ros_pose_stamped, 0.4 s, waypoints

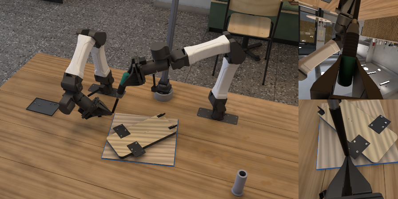R 318 -162 102, -8 73 -68, 96 24 14, 1. L 285 -96 268, 42 -88 -23, 90 43 2, 30. Camera 1355 363 1150, -73 -24 -64, -32 95 1
right_pose: {position: {x: 0.3177, y: -0.1620, z: 0.1019}, orientation: {x: -0.541, y: -0.740, z: -0.294, w: 0.271}}
right_gripper: {position: 0.0014}
left_pose: {position: {x: 0.2846, y: -0.0961, z: 0.2679}, orientation: {x: 0.427, y: 0.659, z: -0.324, w: 0.528}}
left_gripper: {position: 0.0298}

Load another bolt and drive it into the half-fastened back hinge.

right_pose: {position: {x: 0.3211, y: -0.1608, z: 0.1044}, orientation: {x: -0.493, y: -0.774, z: -0.257, w: 0.301}}
right_gripper: {position: 0.0000}
left_pose: {position: {x: 0.2859, y: -0.0951, z: 0.2696}, orientation: {x: 0.491, y: 0.614, z: -0.343, w: 0.514}}
left_gripper: {position: 0.0198}
